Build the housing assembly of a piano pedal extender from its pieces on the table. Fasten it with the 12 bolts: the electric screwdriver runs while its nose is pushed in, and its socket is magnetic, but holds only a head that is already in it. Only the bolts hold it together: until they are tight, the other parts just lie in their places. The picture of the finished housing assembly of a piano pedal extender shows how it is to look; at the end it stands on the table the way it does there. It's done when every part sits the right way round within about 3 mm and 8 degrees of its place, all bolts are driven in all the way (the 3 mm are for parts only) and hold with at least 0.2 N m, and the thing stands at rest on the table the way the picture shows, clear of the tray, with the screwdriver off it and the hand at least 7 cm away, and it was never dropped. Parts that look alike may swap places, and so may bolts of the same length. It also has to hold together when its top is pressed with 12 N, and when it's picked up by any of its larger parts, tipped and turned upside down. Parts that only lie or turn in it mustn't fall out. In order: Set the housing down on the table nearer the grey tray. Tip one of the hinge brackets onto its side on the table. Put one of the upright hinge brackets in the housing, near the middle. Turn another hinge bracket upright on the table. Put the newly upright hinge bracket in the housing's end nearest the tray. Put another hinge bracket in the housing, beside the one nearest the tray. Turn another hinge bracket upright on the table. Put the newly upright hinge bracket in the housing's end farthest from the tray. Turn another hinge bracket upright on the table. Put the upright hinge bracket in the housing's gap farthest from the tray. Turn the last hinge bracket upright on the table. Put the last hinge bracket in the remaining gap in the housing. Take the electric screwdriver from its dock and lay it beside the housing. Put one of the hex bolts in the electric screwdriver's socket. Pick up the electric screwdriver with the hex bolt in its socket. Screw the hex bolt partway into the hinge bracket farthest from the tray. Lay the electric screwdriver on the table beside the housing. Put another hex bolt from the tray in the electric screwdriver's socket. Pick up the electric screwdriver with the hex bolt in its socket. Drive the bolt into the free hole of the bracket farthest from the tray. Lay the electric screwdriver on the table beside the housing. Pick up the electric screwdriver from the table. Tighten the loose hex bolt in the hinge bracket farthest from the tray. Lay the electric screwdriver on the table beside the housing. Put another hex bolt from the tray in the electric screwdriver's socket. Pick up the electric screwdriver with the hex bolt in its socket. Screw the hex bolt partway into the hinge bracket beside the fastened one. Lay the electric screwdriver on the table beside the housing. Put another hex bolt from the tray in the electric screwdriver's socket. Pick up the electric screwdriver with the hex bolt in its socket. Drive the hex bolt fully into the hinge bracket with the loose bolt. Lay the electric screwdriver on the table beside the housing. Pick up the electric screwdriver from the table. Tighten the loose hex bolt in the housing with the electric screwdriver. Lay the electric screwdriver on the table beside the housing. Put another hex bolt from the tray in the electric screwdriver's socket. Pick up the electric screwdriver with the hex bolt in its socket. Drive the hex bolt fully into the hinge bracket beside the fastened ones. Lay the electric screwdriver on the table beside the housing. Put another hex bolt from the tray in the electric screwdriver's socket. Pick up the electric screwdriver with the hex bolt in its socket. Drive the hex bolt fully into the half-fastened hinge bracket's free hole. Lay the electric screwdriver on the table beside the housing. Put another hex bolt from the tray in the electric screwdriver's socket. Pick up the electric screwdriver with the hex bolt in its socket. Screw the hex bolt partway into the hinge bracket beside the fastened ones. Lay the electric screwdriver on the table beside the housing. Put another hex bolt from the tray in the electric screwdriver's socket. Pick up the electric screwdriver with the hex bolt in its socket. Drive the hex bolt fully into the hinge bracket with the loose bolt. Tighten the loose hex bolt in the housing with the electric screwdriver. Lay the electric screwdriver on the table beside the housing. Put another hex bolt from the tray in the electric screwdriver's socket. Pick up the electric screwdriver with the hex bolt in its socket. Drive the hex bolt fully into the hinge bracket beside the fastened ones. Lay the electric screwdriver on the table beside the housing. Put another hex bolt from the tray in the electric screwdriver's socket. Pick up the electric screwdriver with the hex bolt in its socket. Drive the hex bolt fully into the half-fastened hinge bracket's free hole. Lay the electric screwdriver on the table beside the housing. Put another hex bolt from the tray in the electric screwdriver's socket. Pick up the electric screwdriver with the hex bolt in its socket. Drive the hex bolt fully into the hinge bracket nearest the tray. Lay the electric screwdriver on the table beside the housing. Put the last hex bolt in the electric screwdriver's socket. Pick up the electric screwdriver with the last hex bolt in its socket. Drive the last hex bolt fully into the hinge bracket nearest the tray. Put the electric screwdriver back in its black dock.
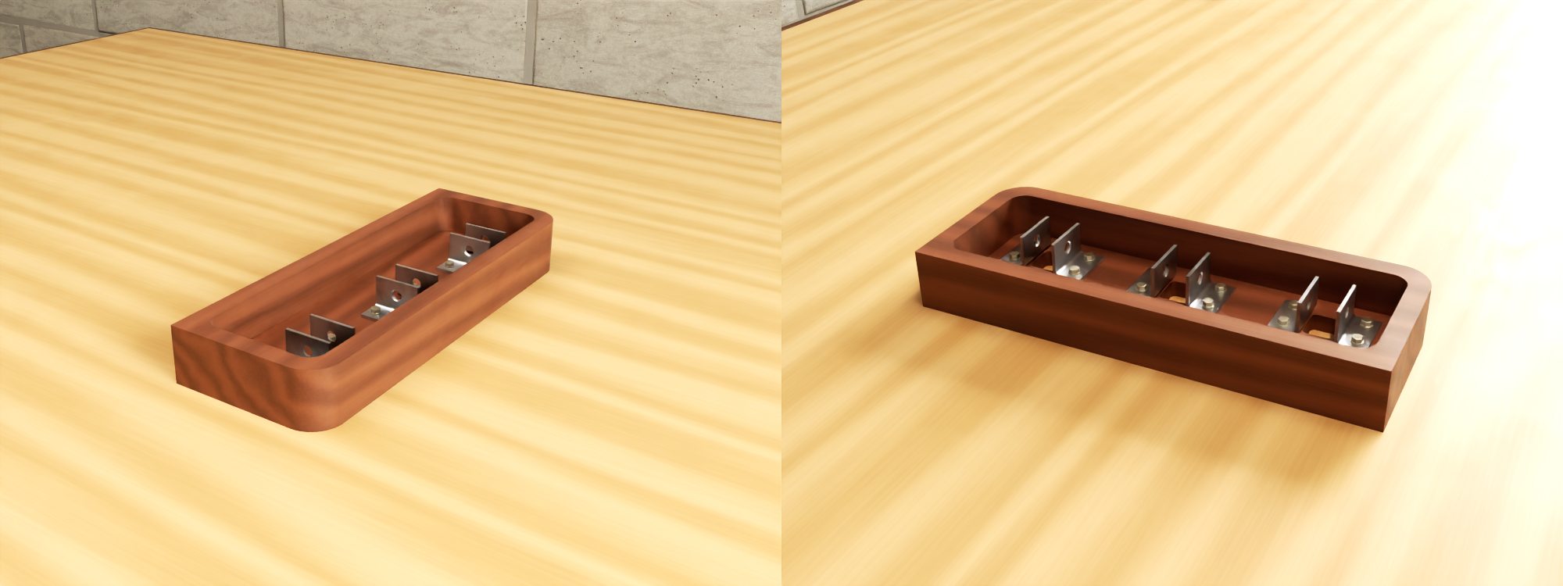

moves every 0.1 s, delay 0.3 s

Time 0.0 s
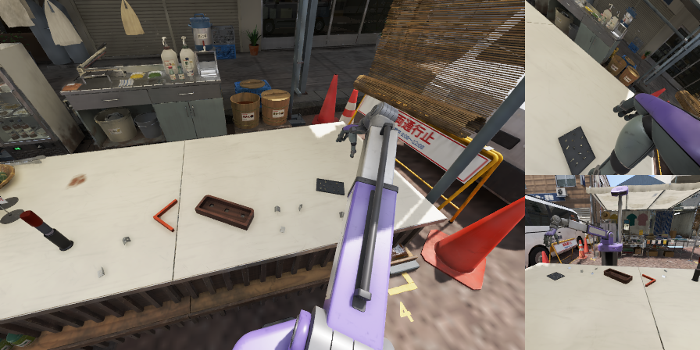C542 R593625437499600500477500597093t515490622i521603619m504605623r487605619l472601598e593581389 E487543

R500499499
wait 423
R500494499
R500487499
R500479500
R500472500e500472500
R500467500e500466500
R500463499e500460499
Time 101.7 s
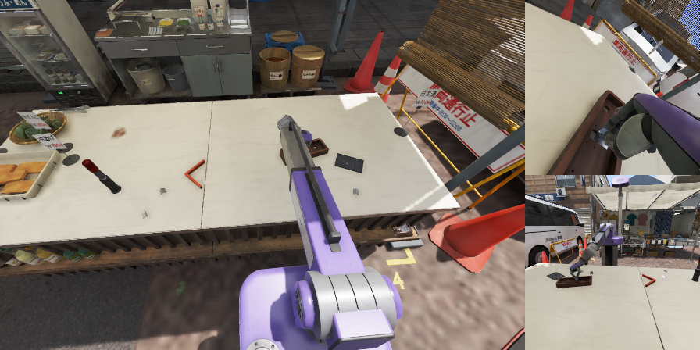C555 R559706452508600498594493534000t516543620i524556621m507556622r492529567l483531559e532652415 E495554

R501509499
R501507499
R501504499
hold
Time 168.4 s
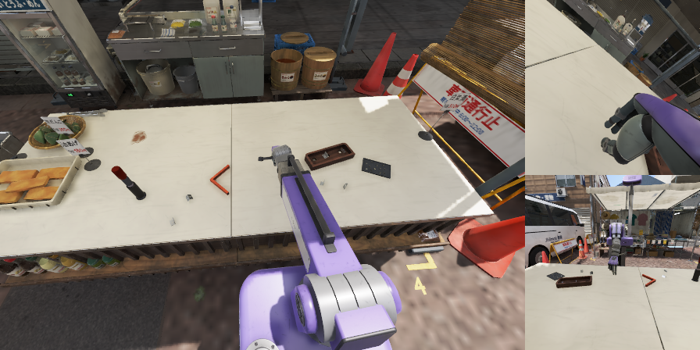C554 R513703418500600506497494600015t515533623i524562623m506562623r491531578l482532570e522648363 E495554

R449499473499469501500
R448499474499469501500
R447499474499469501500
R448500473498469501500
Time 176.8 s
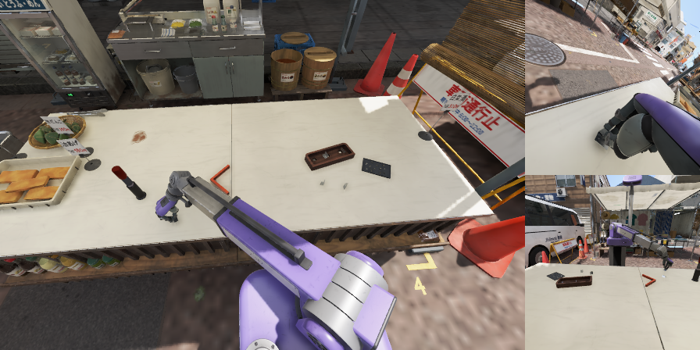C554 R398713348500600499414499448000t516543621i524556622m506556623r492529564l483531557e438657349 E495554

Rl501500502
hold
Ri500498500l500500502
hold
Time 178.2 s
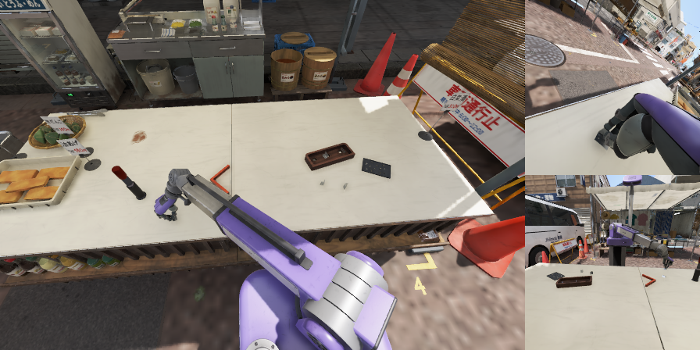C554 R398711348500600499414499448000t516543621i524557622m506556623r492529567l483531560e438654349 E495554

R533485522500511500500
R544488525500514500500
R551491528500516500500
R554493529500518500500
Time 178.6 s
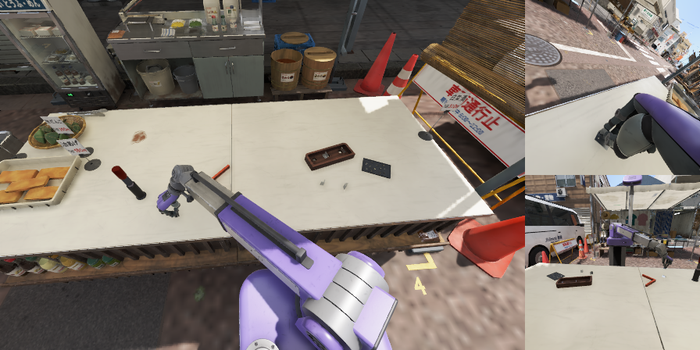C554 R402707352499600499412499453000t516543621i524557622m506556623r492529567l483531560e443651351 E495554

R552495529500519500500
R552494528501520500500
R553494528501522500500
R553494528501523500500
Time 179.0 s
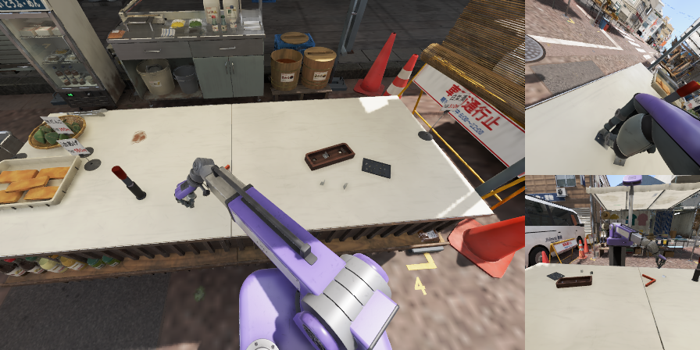C554 R420704362498600499404498472000t516543621i524557622m506556623r492529567l483531560e462648354 E495554

R553495529500523500500t500504498
R554495530500524500500
R555496529501525500500
R554497528501526500500
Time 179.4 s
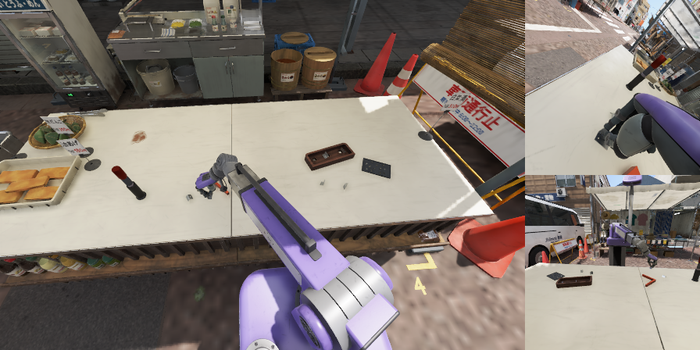C554 R439702372498600500400498500000t516543621i524557622m506556623r492529567l483531560e481646355 E495554

R554497527501527500500
R553498527501528500500
R553499527501528499500
R553500526501529499500
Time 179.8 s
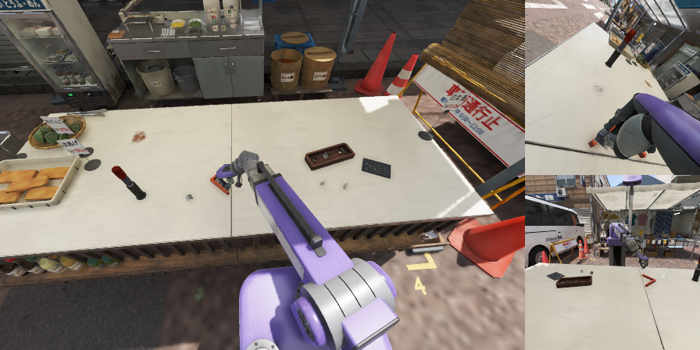C554 R459701383497600501405497531000t516542621i524556622m506556623r492529567l483531560e498645355 E495554

R552499524501529500500
R552499524501529500500
R552499525501529499500
R553499527501530499500
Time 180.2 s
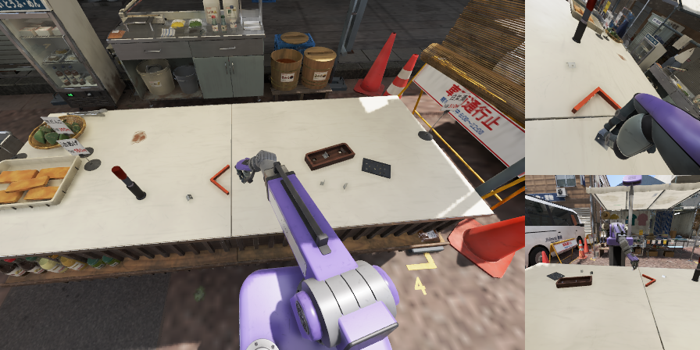C554 R479700394497600502423497563000t516542621i524556622m506556623r492529567l483531560e511645354 E495554

R553498528502530499500
R554498528502529499500
R554498527501529499500
R555498526501529499500
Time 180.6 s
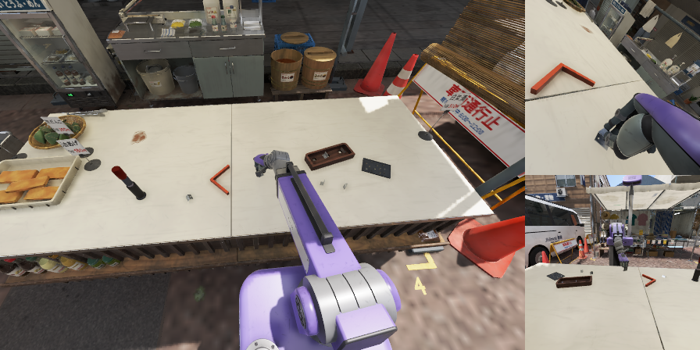C554 R499700403498600503452497588000t516542621i524556622m506556623r492529567l483531560e521645355 E495554

R555498526501529498500
R554498525501529498500
R554498524501528498500
R555499525501528499500
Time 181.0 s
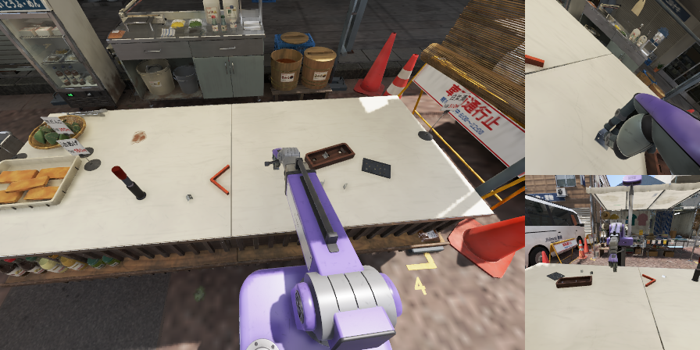C554 R520700413499600504488496599000t516542621i524556622m506556623r492529567l483531560e529645359 E495554

R556500527501527498500
R554501528501527498500
R553501527501526498500
R552500526501525498500
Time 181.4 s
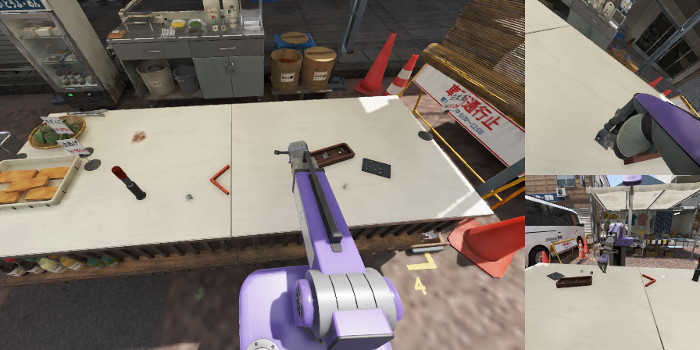C554 R540700422502600504525496597000t516542621i524556622m506556623r492529567l483531560e536645367 E495554

R553499525501524498500
R553500524500523499500
R554503522500522499500m500497498
R553504523500521499500
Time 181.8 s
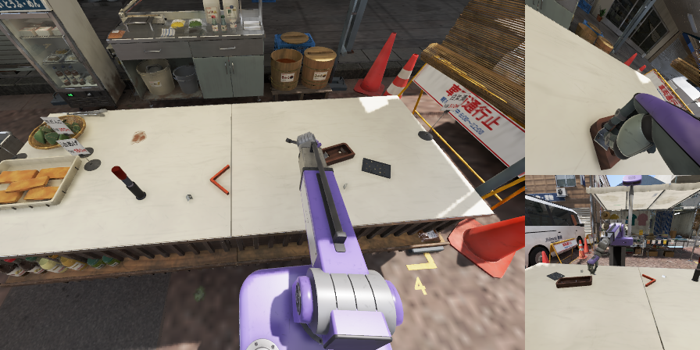C554 R561700432504600504556495583000t516542621i524556622m506556623r492529567l483531560e545646380 E495554

R554503523501520498500
R555503523500519498500
R555503521500517498500
R550505519500514499500
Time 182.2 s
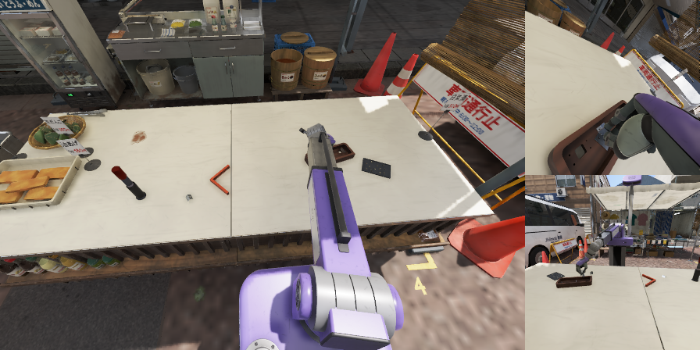C554 R581701440505600502577495564000t516542621i524556622m506555622r492529567l483531560e556647394 E495554

R543508516501512499500
R532511510501508499500
R520512504500505499500
R510508500
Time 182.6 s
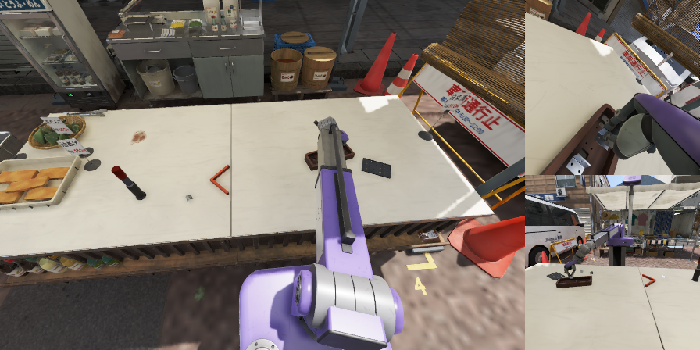C554 R601703448507600500589494545000t516542621i524556622m506555622r492529567l483531560e569649407 E495554

R503504500
Rm500498499
hold
hold
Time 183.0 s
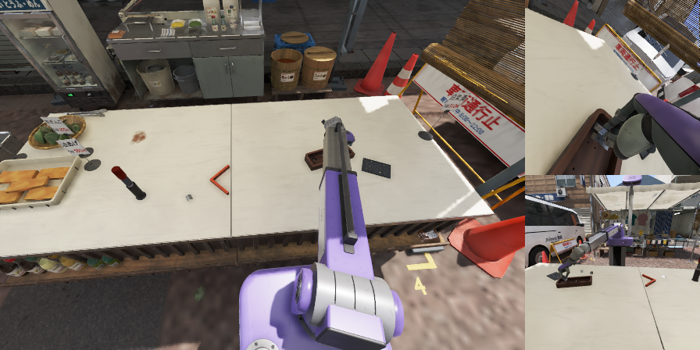C554 R610707450507600500593493537000t516542621i524556622m506555622r492529567l483531560e576654412 E495554

hold
hold
hold
hold
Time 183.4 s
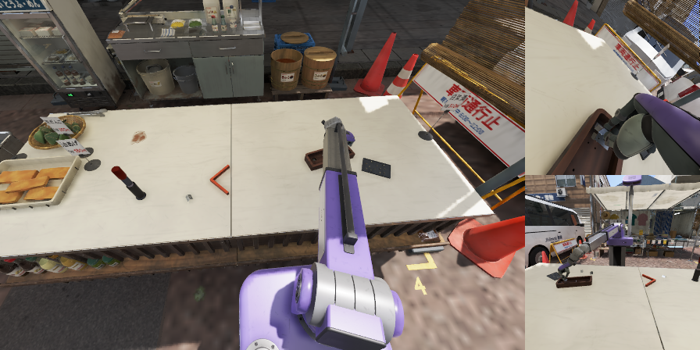C554 R610708451508600500592493537000t516542621i524556622m506556622r492529567l483531560e576654412 E495554

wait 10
R500500499501500500500t500504499i500497499
R500505500503499502500
R500510500504498502500
R500513500
R500512499
R500511499
R500508499
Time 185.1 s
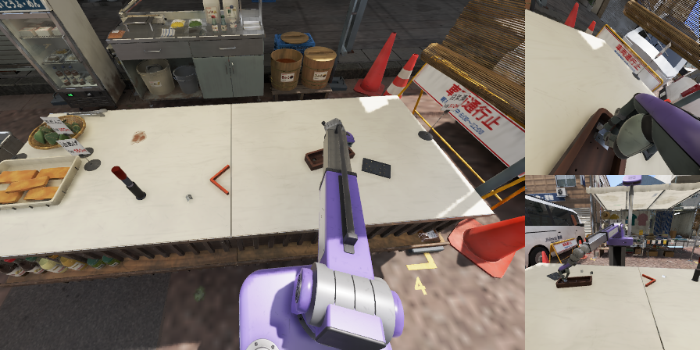C554 R610710451506600503592493538000t516542621i524556621m506556622r492529567l483531560e577656411 E495554

R500505499
R501503499
hold
hold
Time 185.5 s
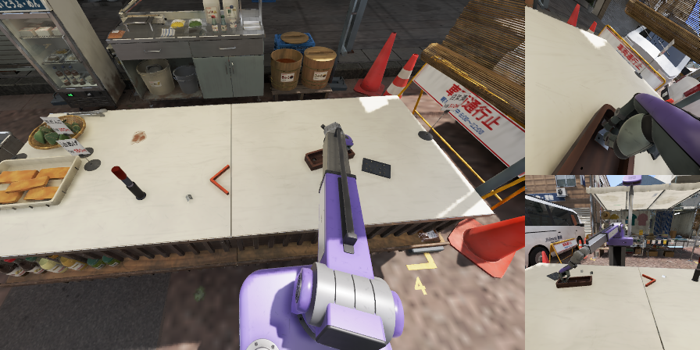C554 R610714451506600504592493539000t516542621i524556621m506556622r492529567l483531560e577660411 E495554

hold
hold
hold
hold
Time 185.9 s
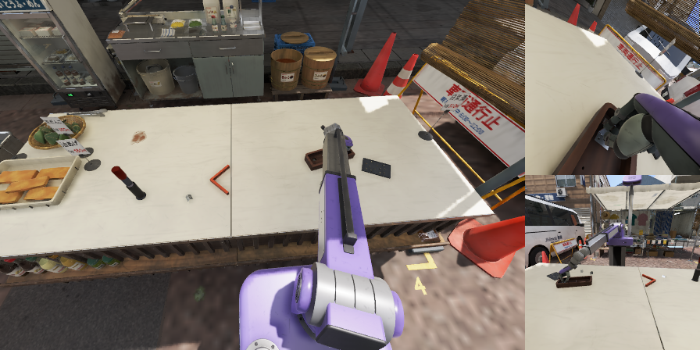C554 R610715451506600504592493539000t516542621i524556621m506556622r492529567l483531560e577661411 E495554

hold
hold
hold
hold
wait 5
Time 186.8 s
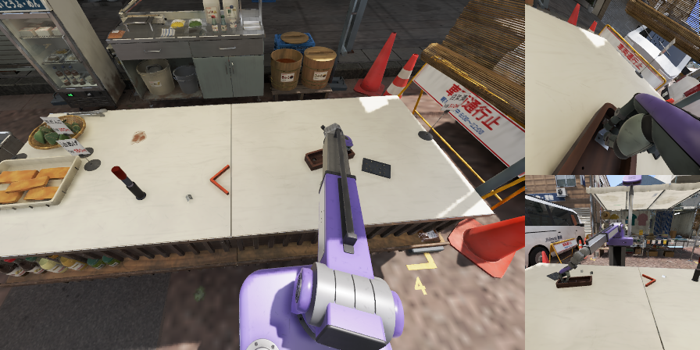C554 R610715451506600504592493539000t516542621i524556621m506556622r492529567l483531560e577661411 E495554

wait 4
R500499499500501501500
R500499500499502503500
R500499500498503504500
hold
R500500499
R500500499500501501500
Rt500503499i499498500m500498500
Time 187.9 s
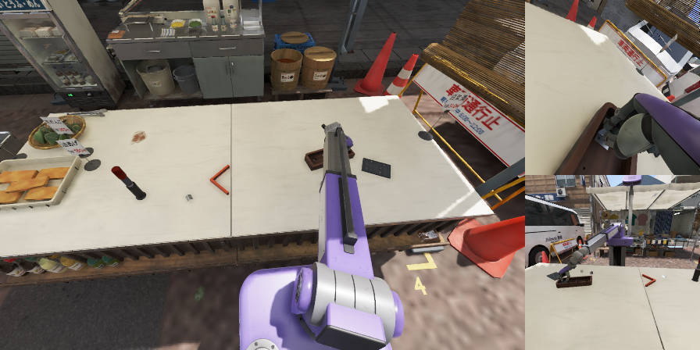C554 R610715451503600502593497536000t516542621i524556621m506556622r492529567l483531560e578660412 E495554

Rt500501500i500499500m500499500
Rt500499500i500501500m500501500
hold
Rt500499500i500501500m500501500
